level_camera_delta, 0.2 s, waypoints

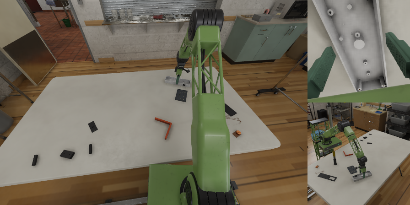R 242 712 949, 0 100 1, -30 1 -95, 89. Base. Head 2 48. Camera 747, 0 74 67, 100 0 0

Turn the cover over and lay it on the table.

R511476494500489500500 B500500500
